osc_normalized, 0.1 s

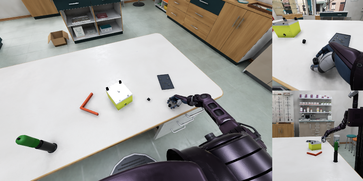R 387 -349 775, -5 67 -74, 100 9 1, 17, tips 13 18 105, 13 60 105, 5 36 62, -9 34 56, -18 32 50. Base. Head -18 54. Camera 120 -26 1425, 56 -18 -81, -31 -95 0

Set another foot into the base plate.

[0.000, 0.005, -0.005, 0.000, 0.000, 0.000, 0.56, 0.000, 0.000, 0.000, 0.000, 0.000, 0.000, 0.000, 0.000, 0.000, 0.000, 0.000, 0.000, 0.000, 0.000, 0.000, 0.000, 0.000, 0.000, 0.000, 0.000]
